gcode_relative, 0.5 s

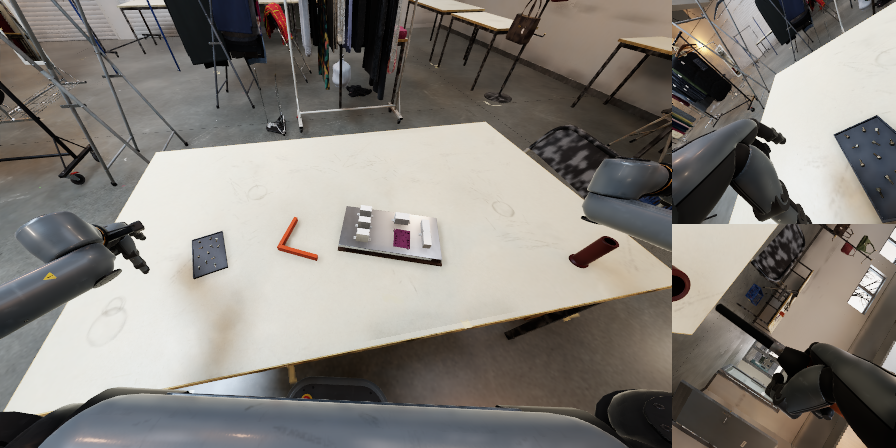R 469 -766 284, -61 -79 -9, 79 -61 0, 0, tips 38 55 106, 24 35 72, 6 35 71, -12 31 66. L 420 522 108, 0 0 -100, -76 -65 0, 69, tips 17 11 122, 29 -105 124, 6 -44 75, -13 -40 67. Base. Camera 127 2 602, 64 2 -77, 4 -100 0

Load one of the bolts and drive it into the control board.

T1 G91 G1 X0.1 Y10.8 Z0.0 A1.5 B1.5 C1.5 S0.0
T2 G91 G1 X2.3 Y-7.5 Z-1.5 A-0.5 B-0.7 C2.9 S49.8
T2 M100 (thumb) -0.1 -17.8 -0.7
T2 M100 (index) -0.6 10.1 1.2
